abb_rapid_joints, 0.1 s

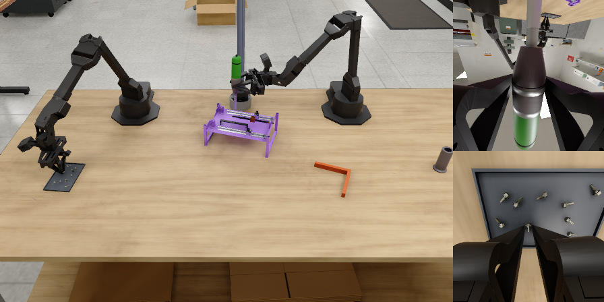R joints -26 27 93 0 60 66, 465 -668 15, 0 0 -100, 100 -3 0, 11. L joints 76 8 127 -1 -49 1, 181 -31 216, 23 -97 6, 97 23 0, 36. Camera 1519 -42 956, -78 -1 -63, -1 100 -1
T_ROB_R: MoveAbsJ [-25.9,27.3,92.5,-0.3,60.4,66.1], vmax, fine, tool0;
T_ROB_R: g_MoveTo 10.6;
T_ROB_L: MoveAbsJ [76.2,7.9,127.3,-0.6,-48.6,0.7], vmax, fine, tool0;
T_ROB_L: g_MoveTo 36.4;

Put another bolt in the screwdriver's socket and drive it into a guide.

T_ROB_R: MoveAbsJ [-25.9,27.2,92.6,-0.3,60.3,66.1], vmax, fine, tool0;
T_ROB_R: g_MoveTo 11.5;
T_ROB_L: MoveAbsJ [76.2,7.9,127.3,-0.7,-48.8,0.7], vmax, fine, tool0;
T_ROB_L: g_MoveTo 26.1;
